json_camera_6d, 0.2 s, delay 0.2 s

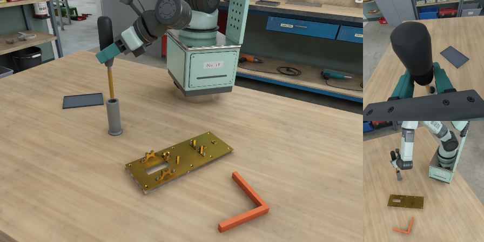R -207 -183 735, -84 35 41, 19 -51 84, 41. Camera 506, 4 -85 -53
{"arm": {"position": [-0.207, -0.183, 0.735], "rotation": [-0.500, -0.784, -0.367, 0.194, -0.514, 0.836], "gripper": 0.041}}

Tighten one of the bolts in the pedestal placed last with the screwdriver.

{"arm": {"position": [-0.163, -0.155, 0.687], "rotation": [-0.507, -0.750, -0.425, 0.066, -0.525, 0.848], "gripper": 0.001}}
